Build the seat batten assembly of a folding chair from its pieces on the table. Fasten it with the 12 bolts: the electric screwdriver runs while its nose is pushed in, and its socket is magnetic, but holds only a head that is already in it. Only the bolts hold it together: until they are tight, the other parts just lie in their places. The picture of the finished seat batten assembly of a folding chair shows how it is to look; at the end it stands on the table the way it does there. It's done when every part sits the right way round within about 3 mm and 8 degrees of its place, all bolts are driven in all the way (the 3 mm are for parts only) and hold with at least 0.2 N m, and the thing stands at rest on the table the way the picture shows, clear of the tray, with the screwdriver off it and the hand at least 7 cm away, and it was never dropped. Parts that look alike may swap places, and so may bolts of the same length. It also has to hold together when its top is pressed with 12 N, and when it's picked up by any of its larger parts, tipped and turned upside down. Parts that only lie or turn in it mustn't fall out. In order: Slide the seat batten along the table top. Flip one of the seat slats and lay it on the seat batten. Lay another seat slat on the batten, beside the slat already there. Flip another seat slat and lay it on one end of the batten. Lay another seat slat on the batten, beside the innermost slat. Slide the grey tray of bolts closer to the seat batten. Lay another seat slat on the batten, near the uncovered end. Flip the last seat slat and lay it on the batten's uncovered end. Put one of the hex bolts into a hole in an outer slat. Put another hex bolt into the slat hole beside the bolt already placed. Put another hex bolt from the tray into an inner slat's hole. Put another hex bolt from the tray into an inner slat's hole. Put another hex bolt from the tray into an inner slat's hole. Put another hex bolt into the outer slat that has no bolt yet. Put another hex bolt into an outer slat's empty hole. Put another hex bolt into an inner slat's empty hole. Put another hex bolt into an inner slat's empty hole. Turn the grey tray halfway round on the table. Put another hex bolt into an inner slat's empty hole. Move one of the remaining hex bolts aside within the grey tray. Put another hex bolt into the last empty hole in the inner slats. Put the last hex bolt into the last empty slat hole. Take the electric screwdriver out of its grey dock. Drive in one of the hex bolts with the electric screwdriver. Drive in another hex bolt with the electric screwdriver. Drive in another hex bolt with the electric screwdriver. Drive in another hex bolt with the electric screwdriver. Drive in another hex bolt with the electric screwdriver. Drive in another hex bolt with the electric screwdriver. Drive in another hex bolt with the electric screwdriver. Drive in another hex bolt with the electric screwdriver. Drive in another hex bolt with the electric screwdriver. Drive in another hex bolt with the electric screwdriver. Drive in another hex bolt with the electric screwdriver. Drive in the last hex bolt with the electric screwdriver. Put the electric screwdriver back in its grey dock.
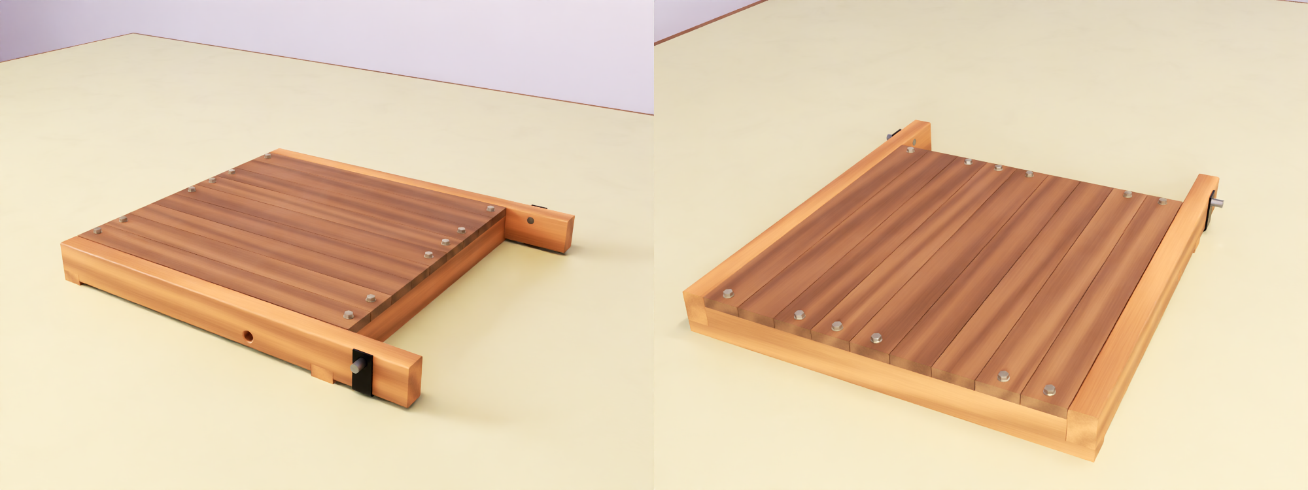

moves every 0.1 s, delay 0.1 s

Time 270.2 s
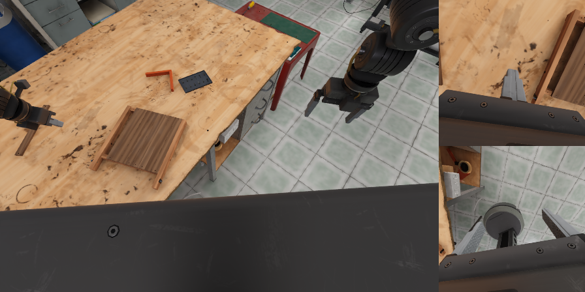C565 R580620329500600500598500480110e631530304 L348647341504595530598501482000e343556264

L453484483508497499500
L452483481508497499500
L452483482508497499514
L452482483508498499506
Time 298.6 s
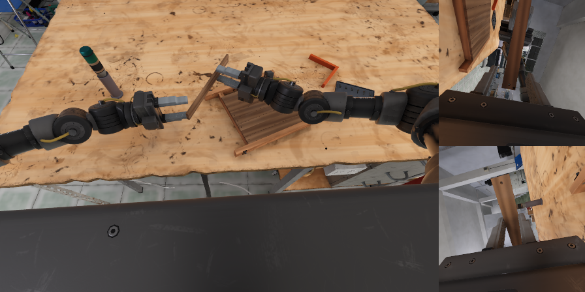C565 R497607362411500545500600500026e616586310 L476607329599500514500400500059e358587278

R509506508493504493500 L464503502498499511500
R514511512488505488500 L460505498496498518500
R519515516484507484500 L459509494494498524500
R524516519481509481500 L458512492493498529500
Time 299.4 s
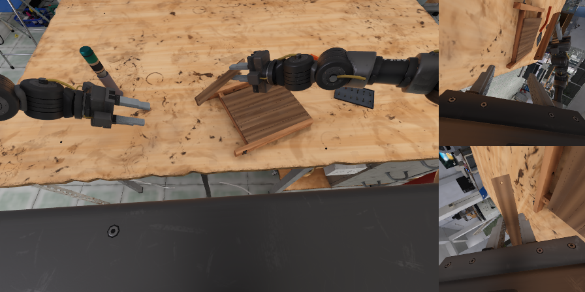C565 R513617374431554549534583456026e616560318 L443614326578560515558420516063e346560270

R532517520477511478500 L453510491491498534500e506473519
R531516519477510478500 L454509491491498533500
R531516518477510477500 L453507491492498534500e513474529
R531516516478510477500 L455506492492497532500e516472530
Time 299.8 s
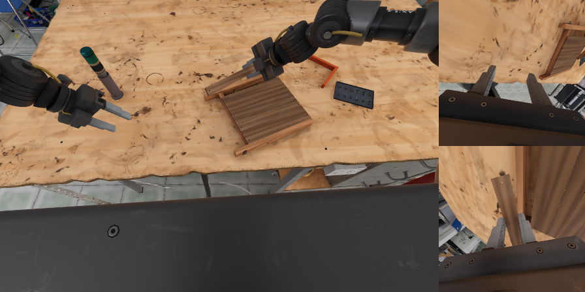C565 R525624381455581537545556431026e607549325 L426618323547588510584452525060e348553275

R530516515478510478500 L459505494493498529500e518470530
R526515513480509481500 L468503495494498523500e517472525
R522514511483508483500 L477501496496499517500e515477519
R516516507488506487500 L487501497498500510500
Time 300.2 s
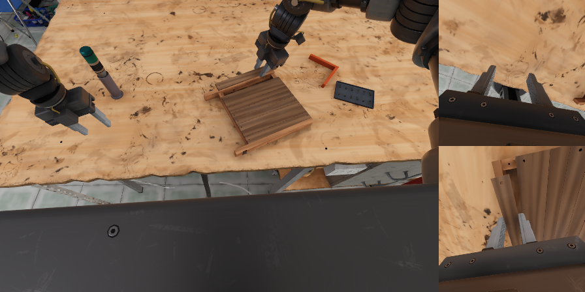C565 R538630387486598512545518412026e584543333 L409619320509600502595491531060e354541285

R508514504493503492500 L495500499499500504500
R504513502496501496500
R502510501
R501507501
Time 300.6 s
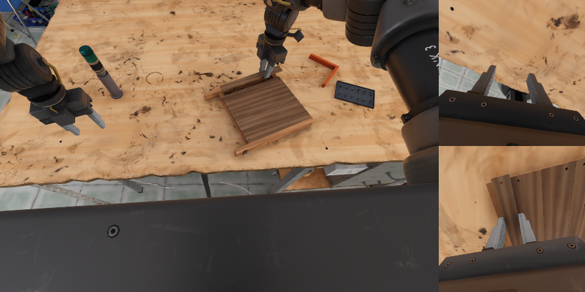C565 R543635390500600500541500409026e566547336 L405619319501600500595500532060e356537288

hold
R499500500
hold
hold
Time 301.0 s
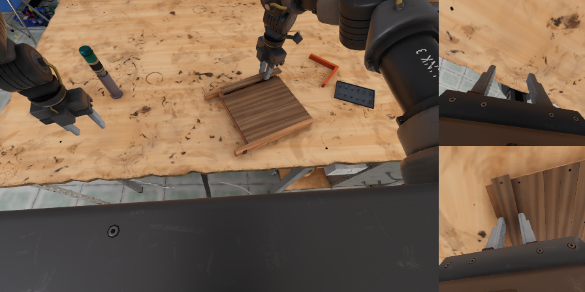C565 R543637390500600500541500409026e565548336 L405619319500600500595500532060e356537288

hold
hold
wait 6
R500501499498500499500
R500503498495501498500
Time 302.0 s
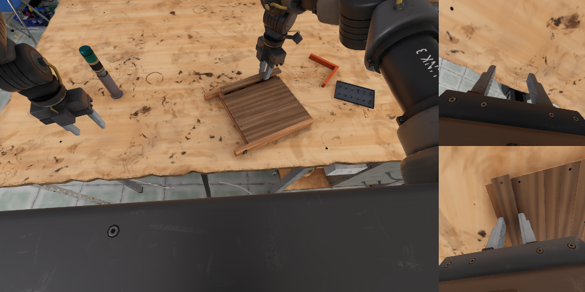C565 R543637390500600499541500409026e565548336 L405619319500600500595500532060e356537288

R500507497492501496500e452516497
R498505498491501496500 L500500500
R496500501495500497500
R496499500498500499500
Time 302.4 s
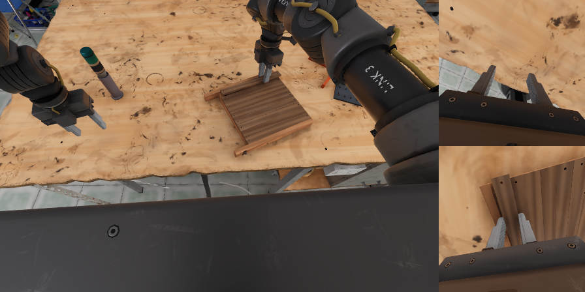C565 R542640389504599488540487409026e546557334 L406620319501600500595500532060e357538288

hold
R501501498499500500500e503497501
hold
hold
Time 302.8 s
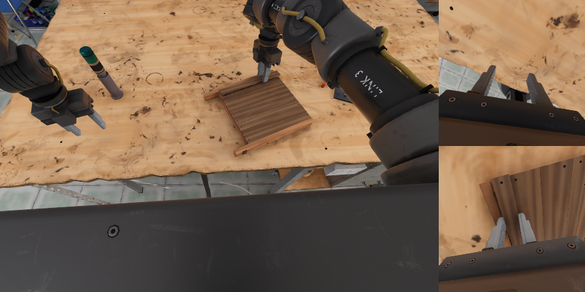C565 R542639389505599487540486409026e545555334 L405619319500600500595500532060e356537288

hold
hold
R501500500500500500515
R501500500500500500510
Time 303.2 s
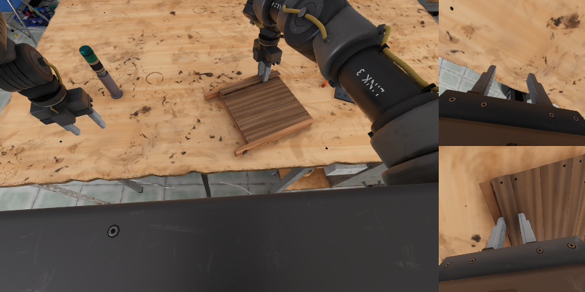C565 R542639389505599487539486409027e545555334 L406619319500600500595500532060e356537288

hold
hold
hold
R500498500
R499495500
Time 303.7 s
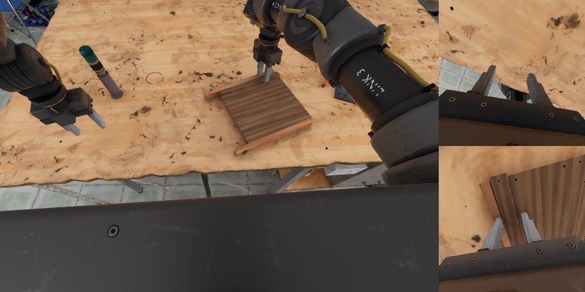C565 R542639389505599487539486409036e546555334 L406619319500600500595500532060e356537288

R496493498
R492493495
R493495496
hold
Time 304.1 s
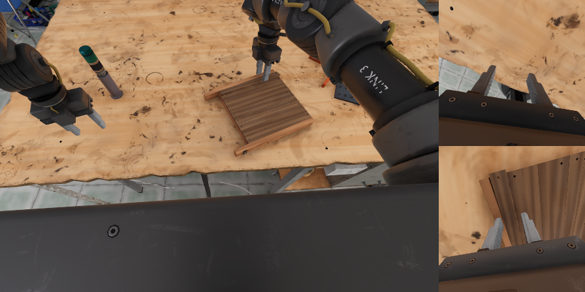C565 R540636388505599487540486409036e546552334 L406619319500600500595500532060e356537288

hold
R500500500500500500464
hold
hold
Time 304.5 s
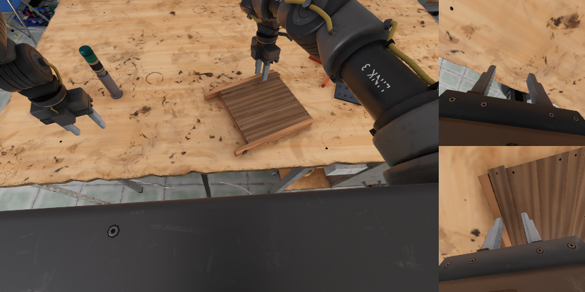C565 R539636388505599487539486409030e545552334 L406619319500600500595500532060e356537288

hold
hold
R501503500
R501507500
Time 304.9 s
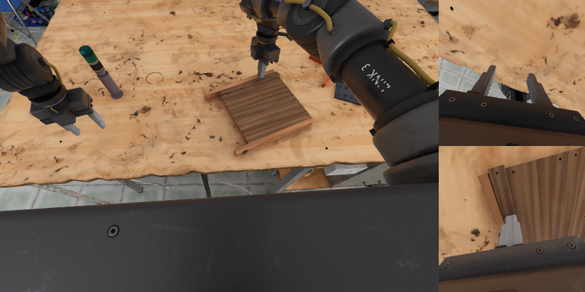C565 R539636388505599487540486409000e545552334 L406619319500600500595500532060e356537288

R501508499
R500507500
R500505500
hold
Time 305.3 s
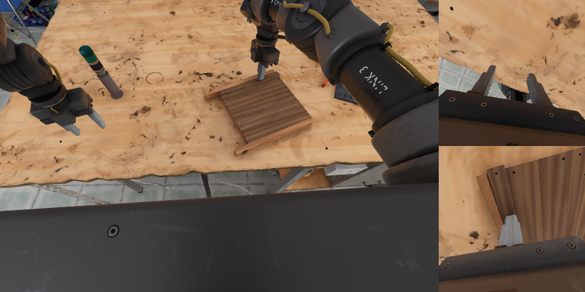C565 R540639388505599487540486409000e545555334 L406619319500600500595500532060e356537288

hold
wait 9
R501499500
R501496499
R500491498
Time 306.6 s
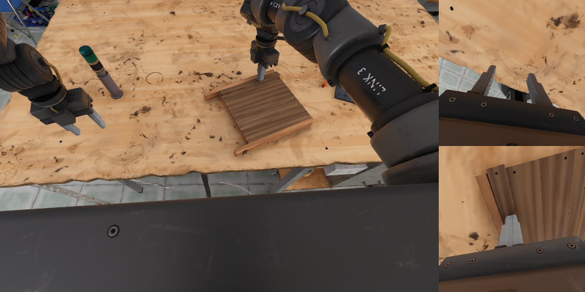C565 R540639388505599487539486409000e546554334 L406619319500600500595500532060e356537288

R496492494
R491496489
R489500487
R491501489
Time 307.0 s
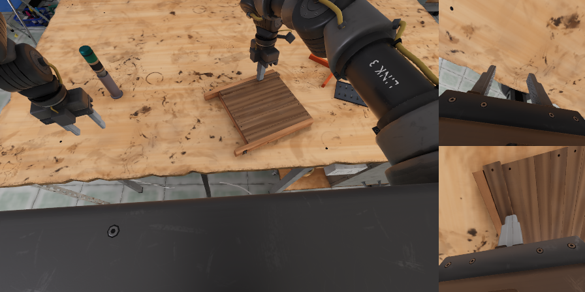C565 R537637385505599487539486409000e550550335 L406619319500600500595500532060e356537288

R494501493
R497502497
R499503499
R500504499
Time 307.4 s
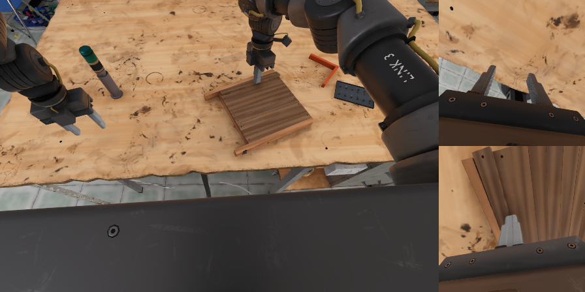C565 R535638382505599487539486409000e551550335 L406619319500600500595500532060e356537288

R500504499
R500503499
R500503500
R500503501
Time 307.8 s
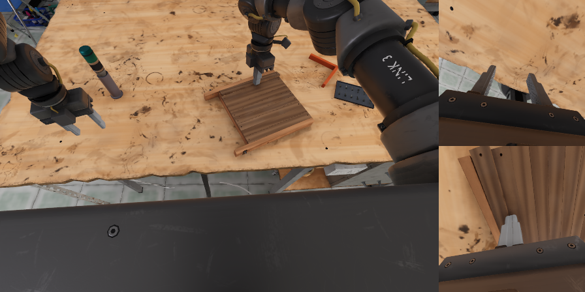C565 R535639382505599487539486409000e552550335 L406619319500600500595500532060e356537288

R500503500
R501502500
R502500501
R503497502
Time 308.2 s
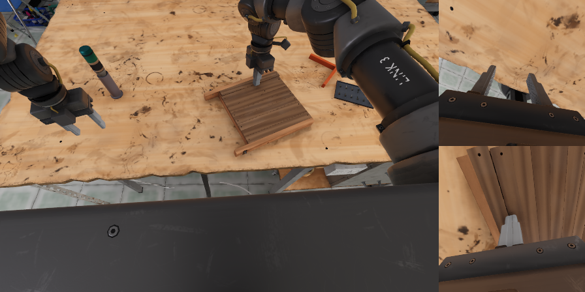C565 R535640382505599487539486409000e551551335 L406619319500600500595500532060e356537288

R506497507
R510498513
R509501513
R506502509
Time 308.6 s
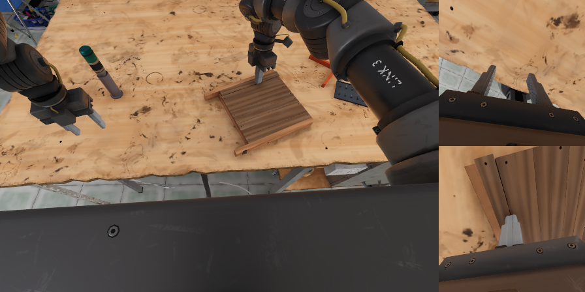C565 R538639385505599487539486409000e548553334 L406619319500600500595500532060e356537288

R503504504
R501505501
R500504499
hold
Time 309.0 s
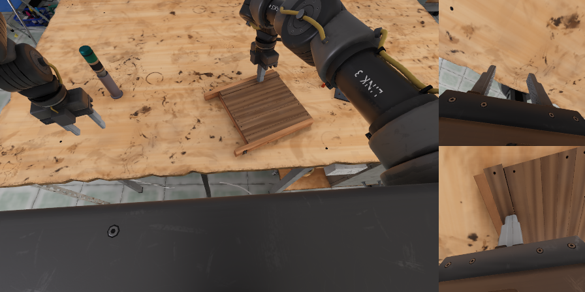C565 R539641387505599487539486409000e544556334 L406619319500600500595500532060e356537288

R500503499 L500500500
hold
hold
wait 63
R499503500
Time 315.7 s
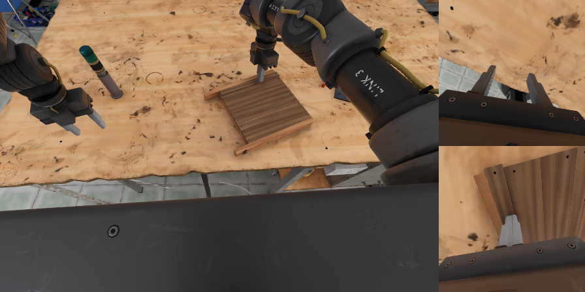C565 R539641387505599487539487409000e545556334 L406619319500600500595500532060e356537288

hold
R498503499
hold
R498503498
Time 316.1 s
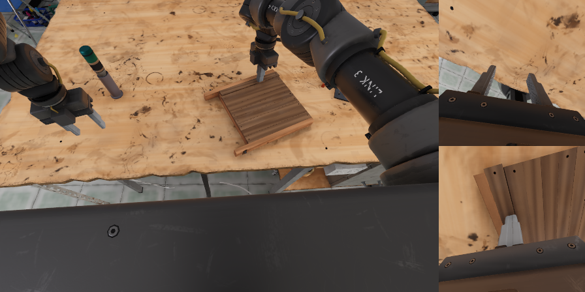C565 R539641387505599487539486409000e544556334 L406619319500600500595500532060e356537288

R498503498
R498503498
hold
R497503498
hold
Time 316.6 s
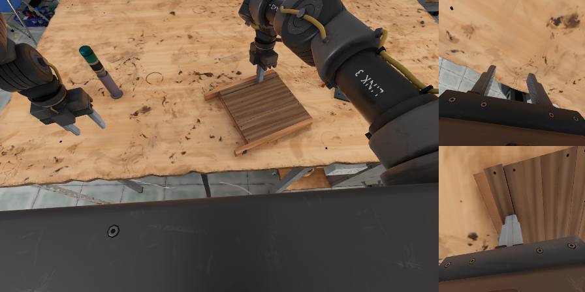C565 R539641387505599488539487409000e544556334 L406619319500600500595500532060e356537288

hold
hold
hold
hold
hold
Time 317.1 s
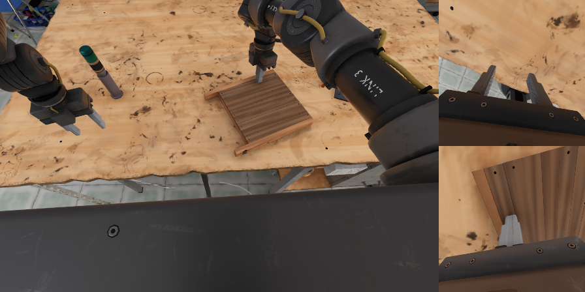C565 R538641387505599487539486409000e544556334 L406619319500600500595500532060e356537288

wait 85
R500501499 L500499500
R500497499 L500495500e501492501
R500489499 L500488500
R500481500e501480500 L500481500e501480501
R500476499e501475500 L500476499e501475501
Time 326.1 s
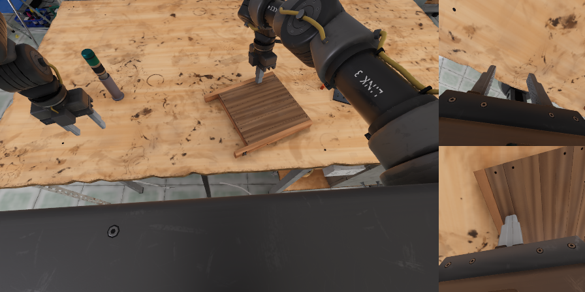C565 R538641387505599487539486409000e544556334 L405618319500600500595500532060e356536288

R500469500e500469500 L501470500e501469502
R500468500e499467499 L500468499e500468501
R500466500e499465499 L500466500e500465501
R501465499e499464499 L500465500e500465502
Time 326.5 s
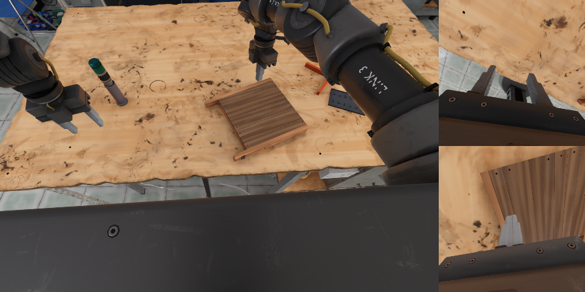C565 R538638387505599487540486409000e545555334 L405616319500600500595500532060e356535288

R501467499e498465499 L500467499e499467503
R501470500e497467498 L500470500e499469504
R500474500e496471498 L500474500500500500500e499473505
R500480500e496476498 L500480500e498479505
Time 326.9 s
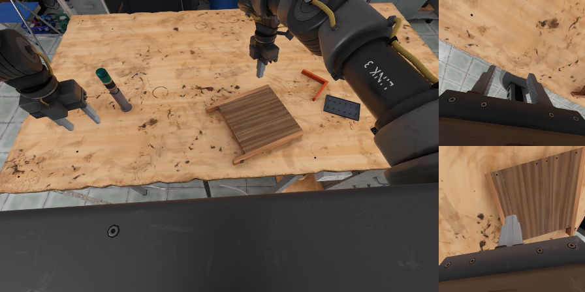C565 R538635387505599487539486409000e545551334 L406613319500600500595500532060e357530287

R500487500e496483498 L500487500e498486504
Re496491498 L500494500
Re497497498 Le498498503
hold
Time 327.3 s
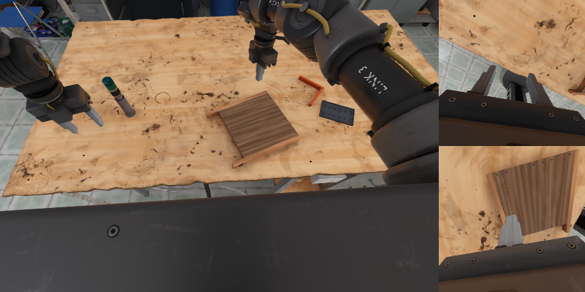C565 R538641387505599487539486409000e544556334 L406619319500600500595500532060e356536288

R500500500
hold
hold
hold
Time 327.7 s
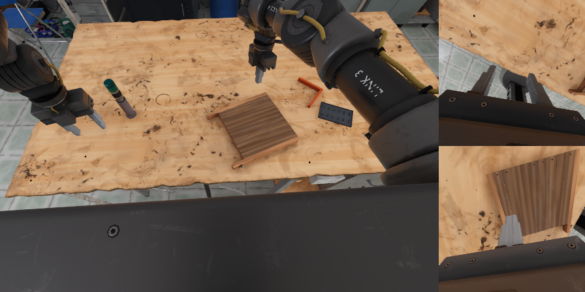C565 R538642387505599487539486409000e544556334 L406619319500600500595500532060e356537288

hold
B500500501
R496499501 L497499497500499500500 B500500511
R483499501500498501500e481509494 L491499490500497500500 B500500529
R462498495499495503500e471510491 L481500481500495500500 B500500546
R451496486499495503500e468511489 L475501477500494500500 B500500552
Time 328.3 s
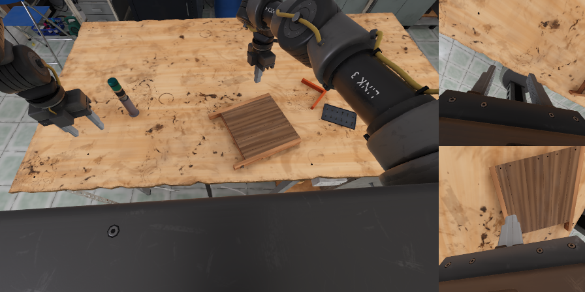C565 R535642387504599487540486410000e540558332 L403619317500600500594500533060e353537286

R460497498502496503500e484499496 L480501481500495499500 B500500548
R487499506503499502500e496499499 L496499494500498500500 B500500536
R525502506500502499500e525480509 L513497510500503501500 B500500517
R546504499499505498500e507519499 L525498522500506501500
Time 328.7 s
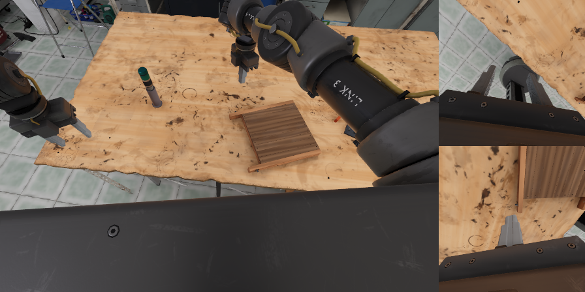C565 R524641387502599489545489412000e539557332 L399620312501600500592499539060e353538281

R551503506499505497500e526496507 L527499524500506501500
R532503500499504498500 L516500516500504500500
R516495499e520488506 L504500506500502500500
R500498496500501500500
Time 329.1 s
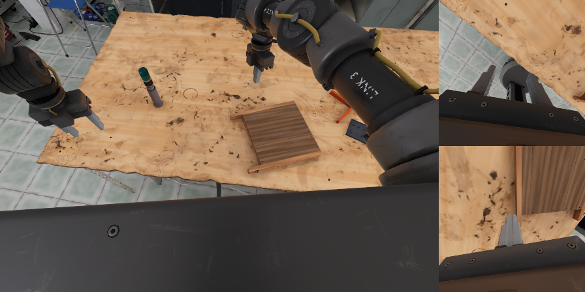C565 R537643386504599487540486409000e544556333 L405620319500600500595500532060e355537287

hold
R501500500
hold
R502501500 L502500501
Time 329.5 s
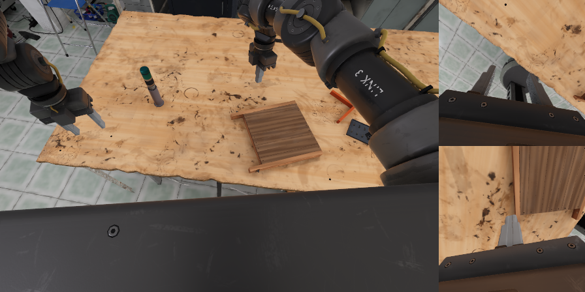C565 R538641387504599487539486409000e545556334 L406619319500600500595500532060e357536289

hold
L499500499
hold
R500500500
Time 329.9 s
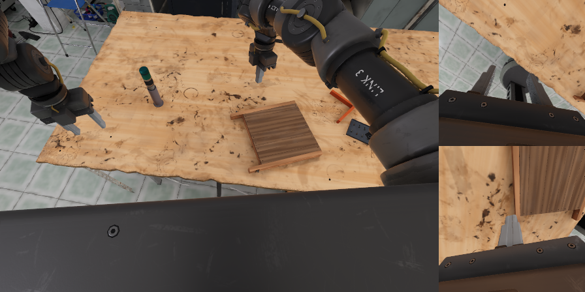C565 R538641387504599487539486409000e545556334 L406619319500600500595500532060e357536289

hold
hold
hold
hold
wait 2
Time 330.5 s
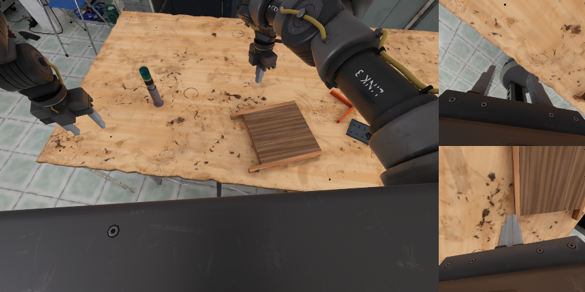C565 R538641387504599487539486409000e545556334 L406619319500600500595500532060e357536289

R505502498500499500500
R511503497501497500500
R520505494503495500500e548485507
R527505491505492501500
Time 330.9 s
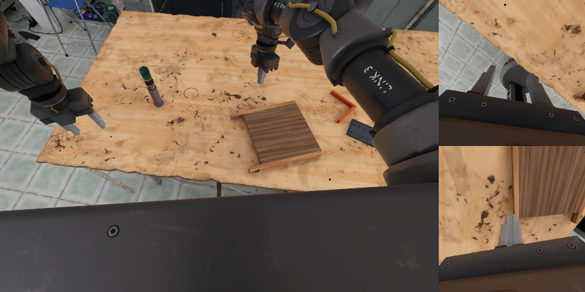C565 R541642386505599488542487410000e548555334 L406619319500600500595500532060e357536289

R536508488507488501500
R543512486509486501500
R546516482509485501500
R543515481508486502500
